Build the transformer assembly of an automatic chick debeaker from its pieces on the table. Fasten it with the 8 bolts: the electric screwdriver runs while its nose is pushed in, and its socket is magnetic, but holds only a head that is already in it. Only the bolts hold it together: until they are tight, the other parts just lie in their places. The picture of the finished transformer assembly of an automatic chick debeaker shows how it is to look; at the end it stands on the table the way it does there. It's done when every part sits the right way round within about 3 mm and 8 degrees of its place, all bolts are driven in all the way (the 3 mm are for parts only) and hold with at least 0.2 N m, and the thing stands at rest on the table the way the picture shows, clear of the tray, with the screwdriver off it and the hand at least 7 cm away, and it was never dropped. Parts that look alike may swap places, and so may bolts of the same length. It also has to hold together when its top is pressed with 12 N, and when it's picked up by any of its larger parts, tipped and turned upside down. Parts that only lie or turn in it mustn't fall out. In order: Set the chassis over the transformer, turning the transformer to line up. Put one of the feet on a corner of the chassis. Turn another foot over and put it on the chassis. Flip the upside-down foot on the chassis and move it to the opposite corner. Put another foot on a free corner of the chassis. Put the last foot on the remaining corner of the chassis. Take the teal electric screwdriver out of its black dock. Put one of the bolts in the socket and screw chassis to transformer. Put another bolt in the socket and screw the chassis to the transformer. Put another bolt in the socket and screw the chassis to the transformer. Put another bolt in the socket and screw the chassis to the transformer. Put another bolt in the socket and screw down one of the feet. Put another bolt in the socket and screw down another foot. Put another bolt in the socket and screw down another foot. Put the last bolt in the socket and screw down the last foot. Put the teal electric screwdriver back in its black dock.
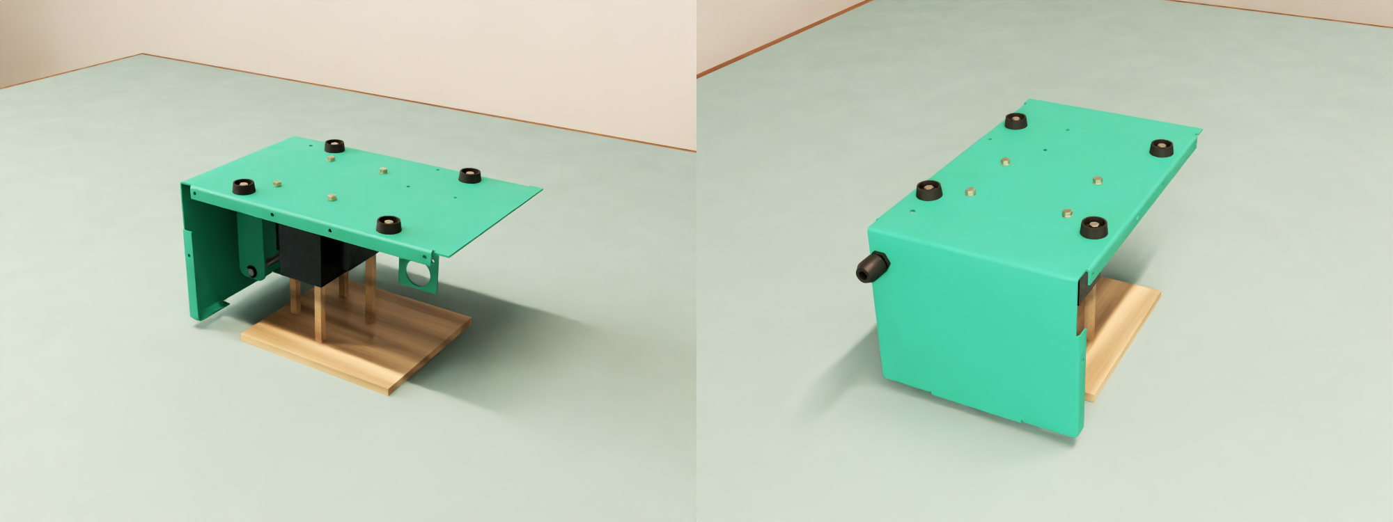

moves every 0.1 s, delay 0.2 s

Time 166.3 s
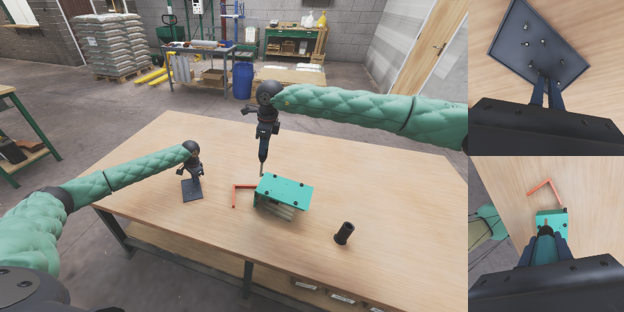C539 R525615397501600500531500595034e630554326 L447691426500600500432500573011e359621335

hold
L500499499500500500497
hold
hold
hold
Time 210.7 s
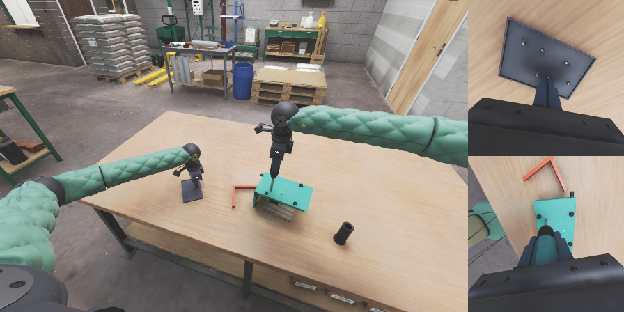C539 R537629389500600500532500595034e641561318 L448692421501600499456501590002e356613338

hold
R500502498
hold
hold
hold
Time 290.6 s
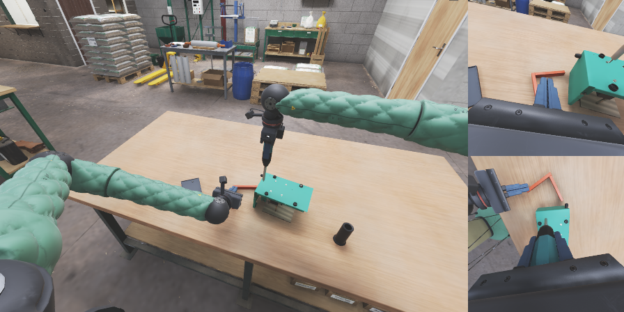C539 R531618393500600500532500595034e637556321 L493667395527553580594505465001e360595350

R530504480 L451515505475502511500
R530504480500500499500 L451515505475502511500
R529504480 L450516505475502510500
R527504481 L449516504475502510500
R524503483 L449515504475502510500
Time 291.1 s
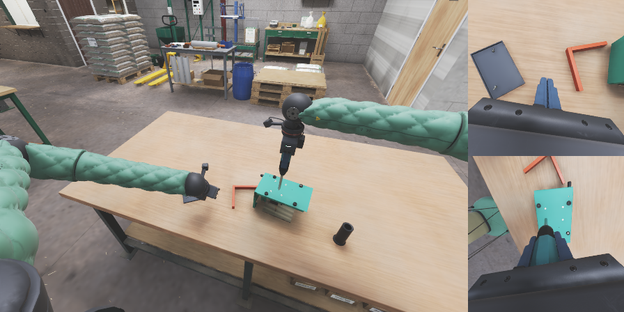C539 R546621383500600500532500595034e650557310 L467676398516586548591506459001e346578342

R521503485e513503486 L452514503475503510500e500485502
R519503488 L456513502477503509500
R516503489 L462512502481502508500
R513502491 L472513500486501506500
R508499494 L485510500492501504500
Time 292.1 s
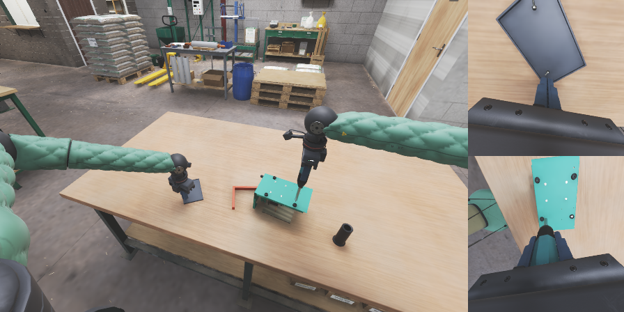C539 R559626375500600500532500595034e661560299 L438689400500600500588501452001e343573341

L501498499
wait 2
R500497498
R500497496
R499497493
R498497491
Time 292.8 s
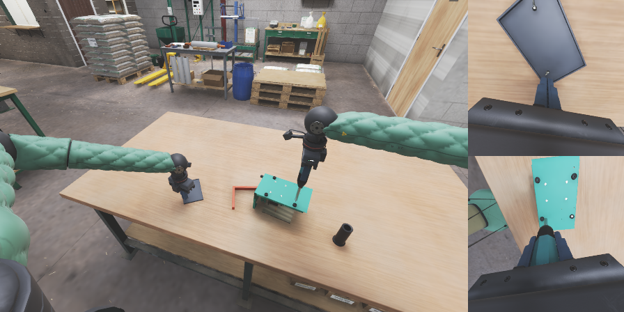C539 R559626375500600500532500595034e661560299 L438689400499600501588501453001e343573341

R498498491
R499500493
R500501496
R500502498
R501502498
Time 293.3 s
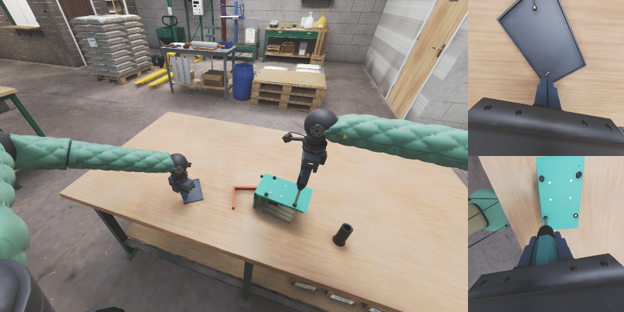C539 R558627372500600500532500595034e661561298 L438689401499600501588501453001e343573341

R501500498
hold
hold
hold
hold
hold
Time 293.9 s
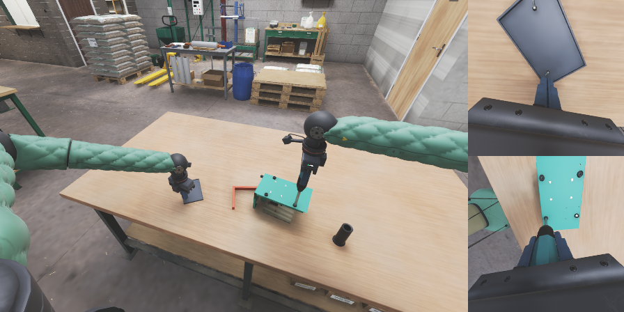C539 R558628372500600500532500595034e661561298 L438689400499600501588501453001e343573341

R500498499
R499500498
R500500498
R502500498
R501499499
R498499501
R497499501
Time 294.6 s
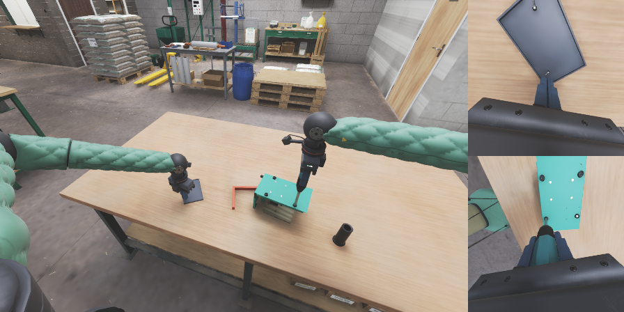C539 R558629371500600500532500595034e661562298 L438689400500600501588501453001e343573341

R499499497
R501499496
R503499498
R502499500
R498499500
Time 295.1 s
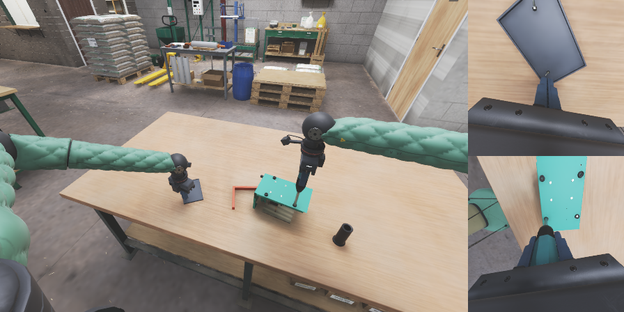C539 R558629371501600500532499595034e661562298 L438689400500600501588501453001e344573341

R496499499
hold
R498499499
hold
hold
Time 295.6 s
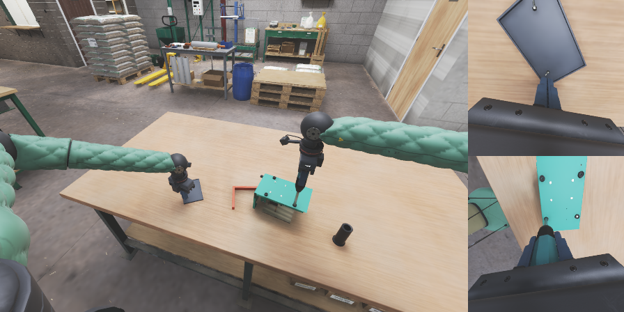C539 R557629372502600500532500595034e660562300 L438689401500600501588501453001e344573341

hold
hold
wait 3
L500499499
R502499498 L500501498
R503499498 L499504498
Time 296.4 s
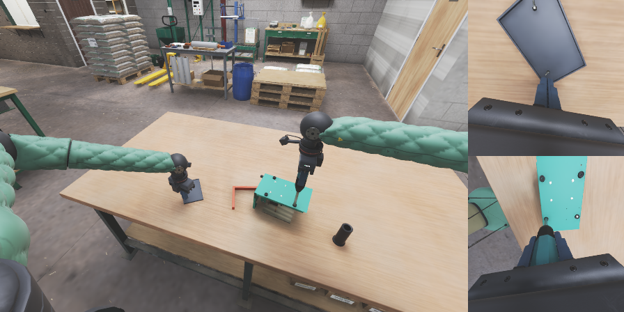C539 R557629372502600499532500595034e660562300 L438689401499600501588501453001e343573341

R503500498 L499506498499500500500
R501501498 L500506499
R501502498 L501505501
R501502499 L502503503
R500502499 L504500505
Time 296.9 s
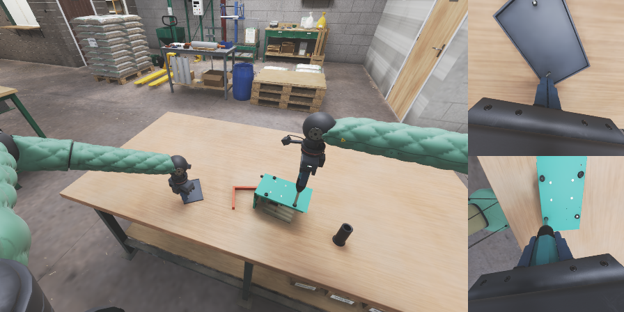C539 R558629372501600500532500595034e661562299 L438693401500600500588500453001e344575342

R500503498 L505498507
L505498507
R501502499 L505499507
L505499507
L504498506
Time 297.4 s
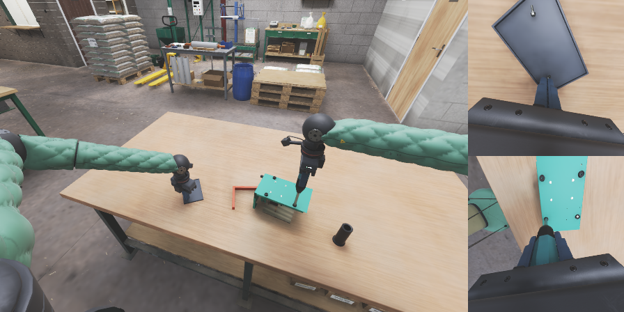C539 R558630372501600500532500595034e661563299 L440693404500600500588500453001e347576344

L503497504
R500502498 L502495502500500500510
L500492499
L498490497
L498491496
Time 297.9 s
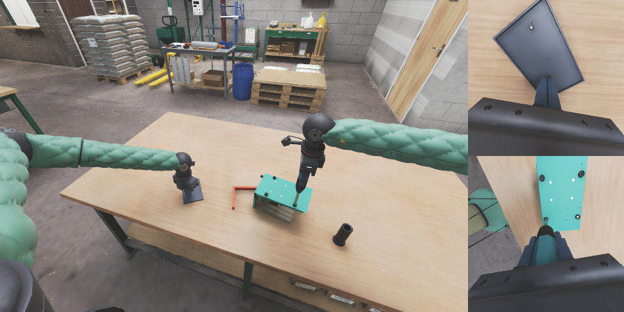C539 R558630372501600500532500595034e661563299 L441692407500600499588500453002e348576345

L499492497
R500502499
hold
hold
R501502498 L500498499
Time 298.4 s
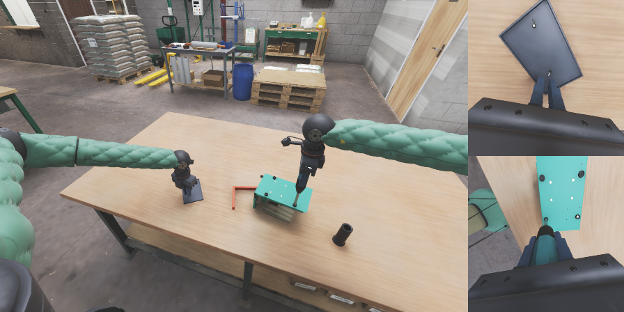C539 R558630372501600500532500595034e661563299 L440689406500600499588500453011e347575344

hold
hold
hold
hold
hold
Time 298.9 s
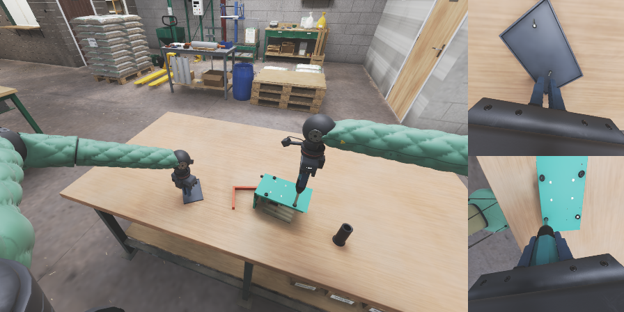C539 R558631372500600500532500595034e661563299 L440689406500600499588500453011e347575344

hold
hold
hold
hold
hold
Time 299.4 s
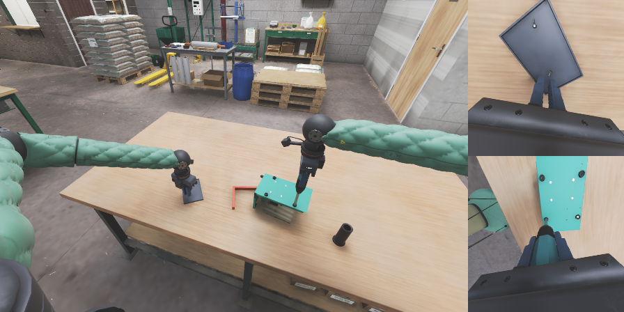C539 R558631372500600500532500595034e661563299 L440689406500600499588500453011e347575344

hold
hold
hold
hold
hold
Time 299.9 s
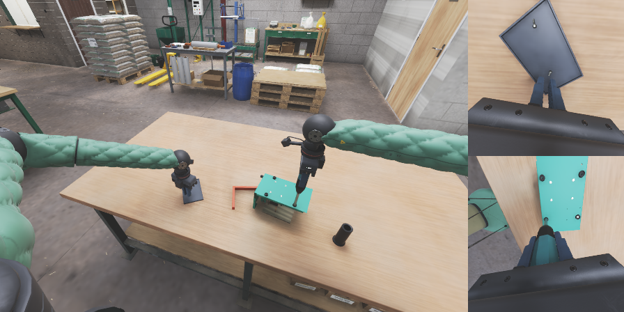C539 R558631372500600500532500595034e661563299 L440689406500600499588500453011e347575344

hold
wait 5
L501500499501501500500
L502501499501503500500
L503504500500504500500
L504506500500506501500
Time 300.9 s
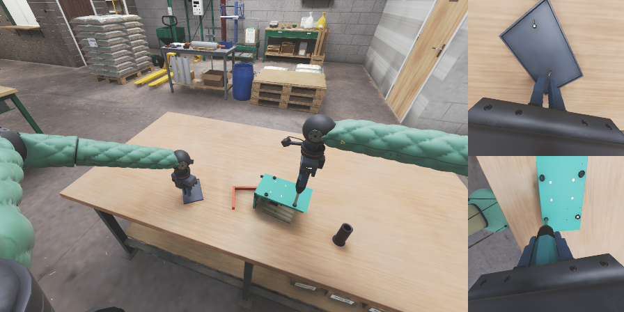C539 R558631372500600500532500595034e661563299 L440690406500600500588500452011e347575344

L504508499500506501500
L503507499
L501506499e508502507
L500503499501501500500
L500501499
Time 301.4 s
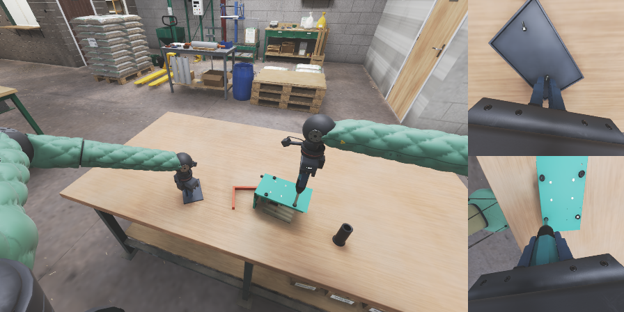C539 R558631372500600500532500595034e661563298 L442694407499600500584501445011e349576346

L500501499500500500497
hold
hold
L499501499500500500497
hold
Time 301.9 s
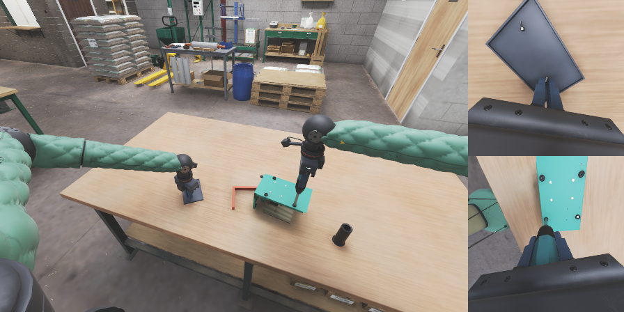C539 R558631372500600500532500595034e661563299 L442695407499600500583501444006e349576347

hold
hold
hold
hold
hold
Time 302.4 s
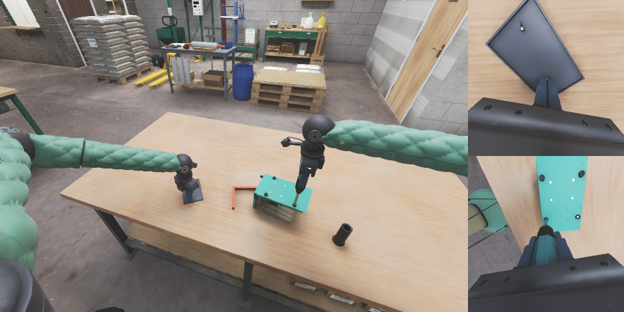C539 R558631372500600500532500595034e661563299 L442695407500600500583500444001e349576346

hold
hold
L499501499500500500508
hold
hold
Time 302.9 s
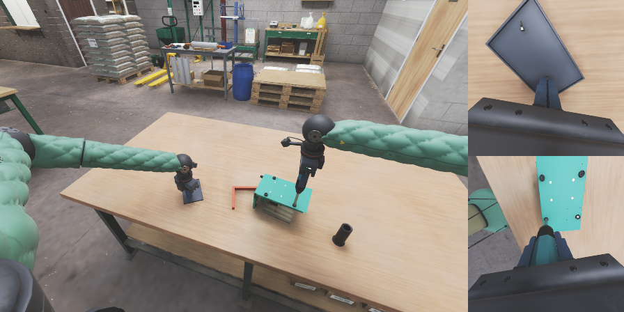C539 R558631372500600500532500595034e661563299 L442695407500600500583500444002e349576346

hold
hold
hold
hold
hold
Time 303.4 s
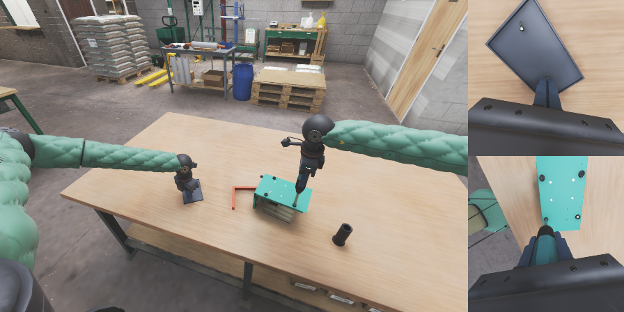C539 R558631372500600500532500595034e661563299 L442695407500600500583500444002e349576346

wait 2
L499498499
R500500499 L499494499501499501500
R500496499 L505487498503499500500
R500491498 L514480497506499498500
R499486499 L526477494510498496500
R497480501 L538477493516497494500
R493480505 L547479492520496492500
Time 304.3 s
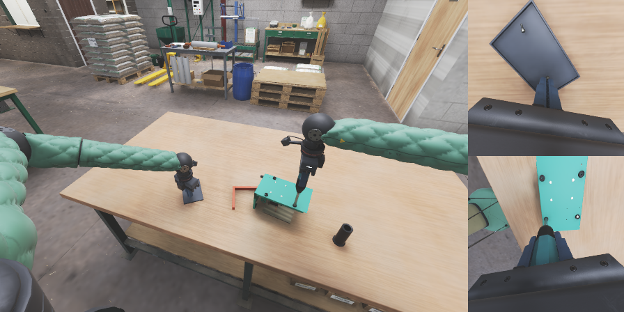C539 R558630371501600500532500595034e661562298 L445689406501600506584502446002e347575344

R487486509 L551482492522496491500
R481489514 L552484492522496490500e517515513
R478492518e478498524 L552483492522496490500
R476493519 L554481491523496489500e523525514
R475493518 L554480490523496489500
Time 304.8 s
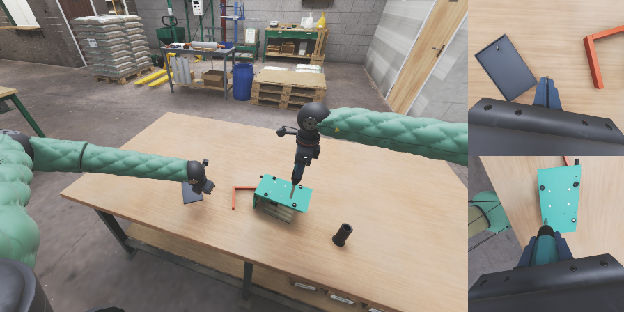C539 R551622377500600500532500595034e654558307 L470679403514590542588508454002e352580348

R475492517501500501500 L553478489523496489500
R476497515 L551482487523497489500
R477494517 L551480487523497489500
R477495517 L550481487522497489500
R477495517 L550481488522498489500e544536513
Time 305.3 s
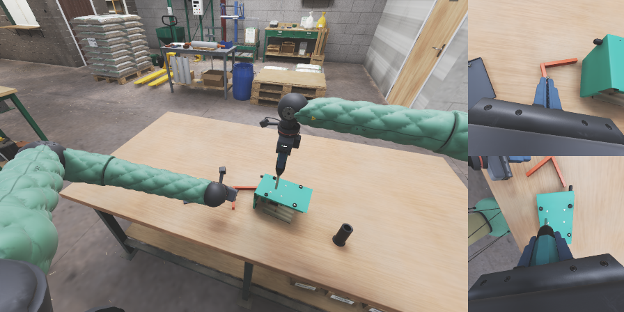C539 R537620387500600500532500595034e642557317 L498669398525561575593507463002e367597354

R478495515 L547482490520498489500
R482495512 L540485494517499491500
R487496508 L528490502512499494500
R493496504 L517494507507499497500
L509496508
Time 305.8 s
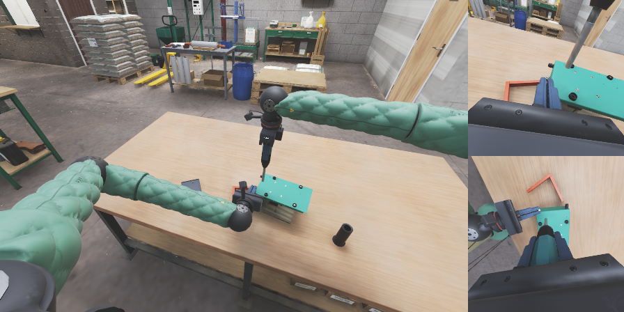C539 R526619395500600500532500595034e631557325 L521661393531527591595501468002e385613359

L504498505
L502499502
hold
hold
hold
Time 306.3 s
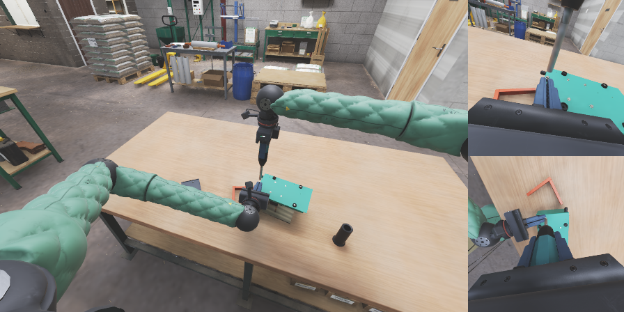C539 R525619396500600500532500595034e630557325 L525660396530523592595500469002e388613360

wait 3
L500497499
L500496499
L500494499e502495504
L501492499
L501490499
L501490498
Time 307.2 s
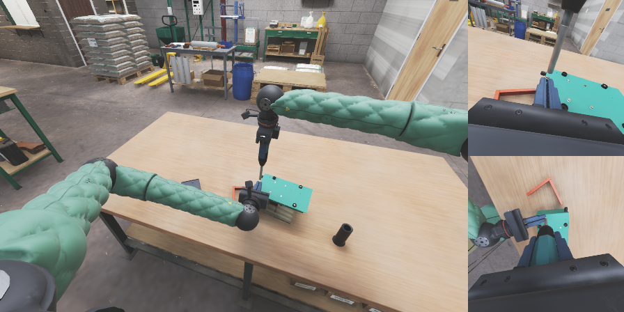C539 R525619396500600500532500595034e630557325 L525658397530523593595500469002e388611361

R500497498 L501491498500501500500
L501490499
L500491499
hold
L501495499502500500500
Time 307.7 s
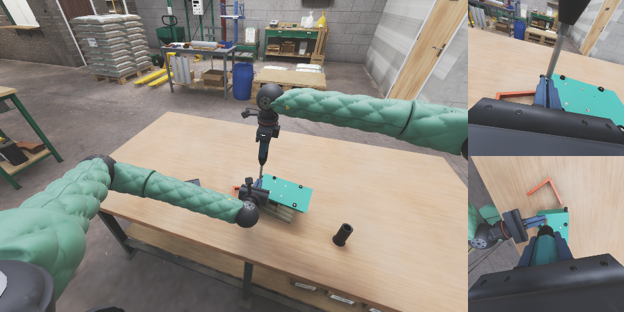C539 R525618396500600500532500595034e630556325 L525655397531524592595500468002e387610361

L501495499504500499500
L501496500508499497500
L501497500513499496500
L501497500514500495500
L501497499511500496508
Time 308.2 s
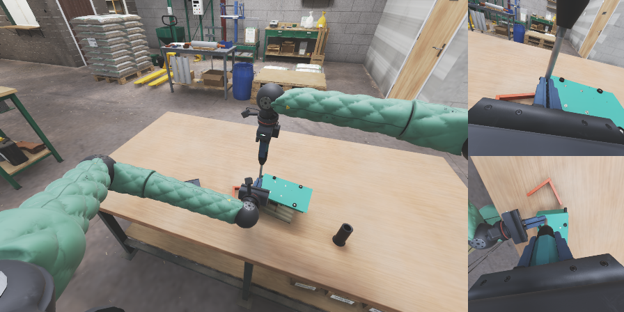C539 R525618396499600501532499595034e630556325 L525654397531517594595500468003e388612360

L500497499507500498500
L501497499504500499508
hold
hold
L500498499
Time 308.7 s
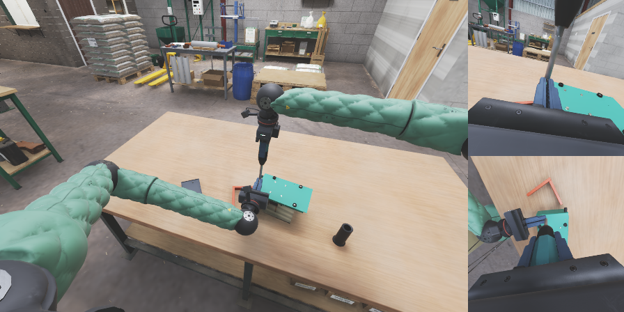C539 R525618396500600501532499595034e630556325 L525654397532502595595500468003e388615359

L500499499
L501501499
L501501499
L501501499
hold
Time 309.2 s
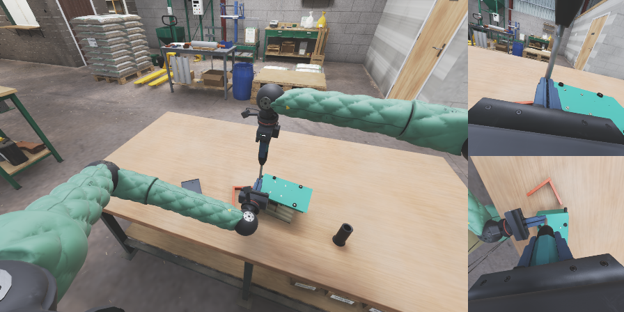C539 R525618396500600501532499595034e630557325 L525655397532502595595500468002e389615359

hold
hold
hold
hold
hold
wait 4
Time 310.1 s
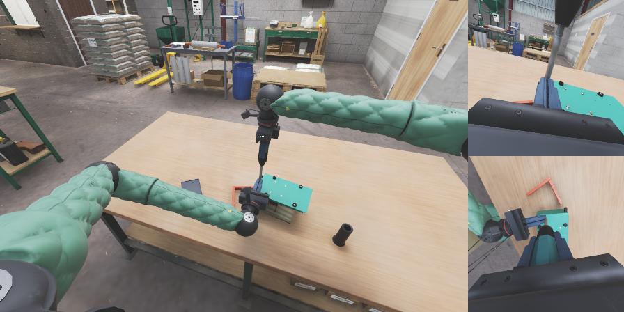C539 R525619396500600501532499595034e630557325 L525655397532502595595500468002e389616359

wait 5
L500499499500500500514
L500499499500500500509
hold
hold
L501498498
hold
hold
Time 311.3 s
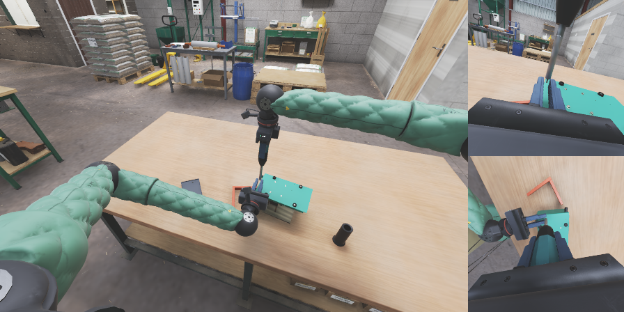C539 R525619396500600500532500595034e630557325 L525655397532502595595500468011e389616359

L499499495
R501497499 L497499491499500499497e500499500
R503498500 L492501489496499496508
R507499502 L487503490493499492497
R515502506 L480507496486498485497
R522504510 L474509506479496478500
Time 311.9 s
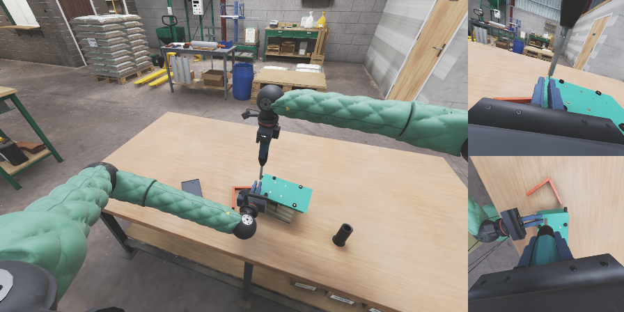C539 R526619397500600500532500595034e630557325 L521657394531505595595493469009e385616357

R526507512499500500500 L470511514474494473500e468495484
R527507513 L468512518471491470500
R525507511 L467512519471489470500
R520505508 L468511517472487472500e472491485
R514503505 L467511517472484472500
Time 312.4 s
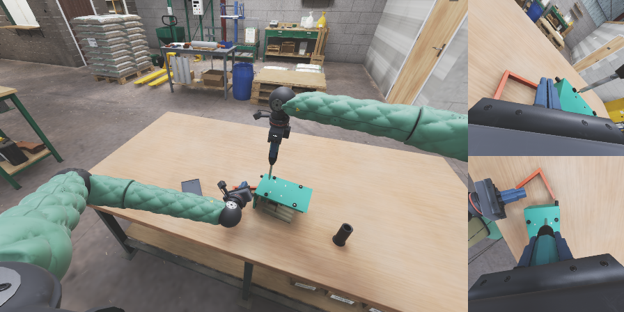C539 R539624404500600499532501595034e635560322 L505663401529534590580440498001e368614347

R508501503 L468512517473482473500
L469512516473480475500
R502498499 L468510516473477476500
L468509516474475477500e489492494
L469510515475473479500
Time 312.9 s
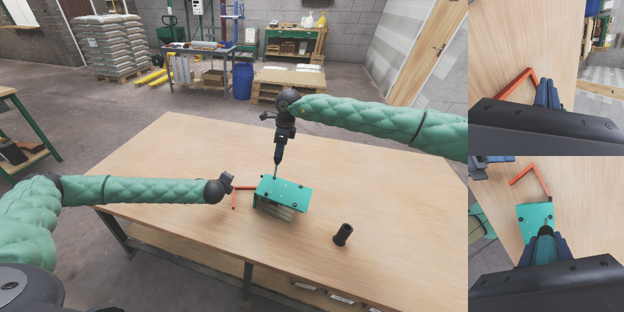C539 R543626406500600499532501595034e637561321 L488670411524563574533423555001e355610339

L468511516475471481500
L470511515475471483500
L470510516476469485500
L470509515477467487500
L469509514478465489500e506502505
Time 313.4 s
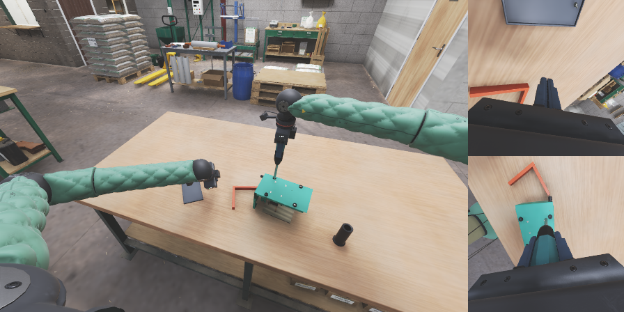C539 R543626406500600499532501595034e637561321 L471677420516585550470456585001e351607336

L467509515478464491500
L468508515480464494500
L468508514480463496500
L468508514481463498500
L469509514483464500500
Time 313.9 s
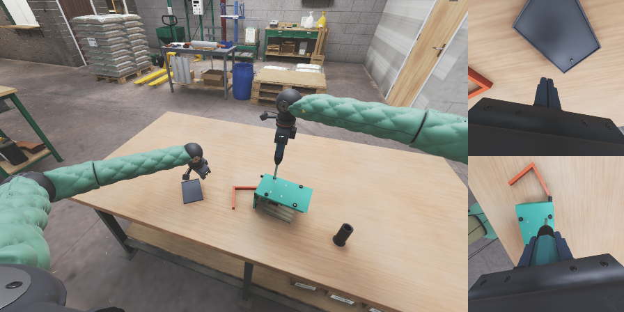C539 R543626406500600499532501595034e637560320 L454683428506598521416494554001e353608337

L475510511487471501500
L482510507490479502500
L490508502495488501500
L496505501499495501500
hold
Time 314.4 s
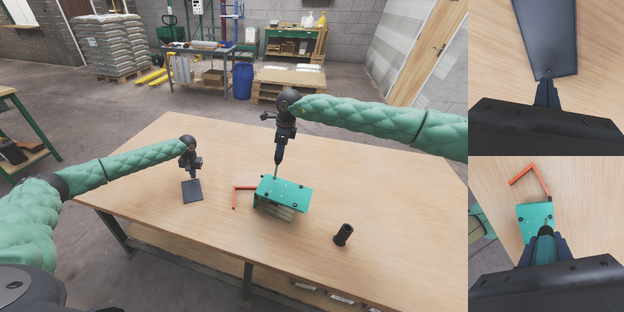C539 R543626405500600499532501595034e637560320 L442688433501600500401501510001e358611339

L501499499500500500500
hold
hold
hold
hold
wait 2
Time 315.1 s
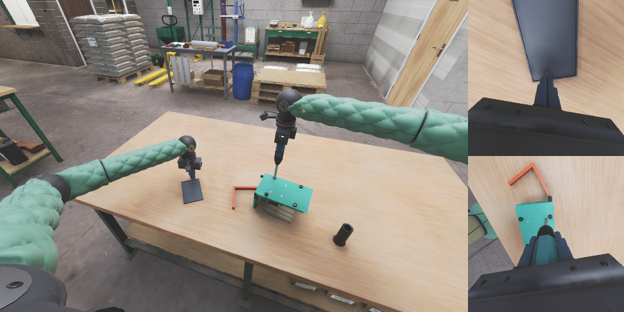C539 R543626406500600499532501595034e637560320 L442690433501600500400501509001e358612340

hold
R501498501
R501498504
R502499506
R502499506
R502499505
R501500503
R501500501
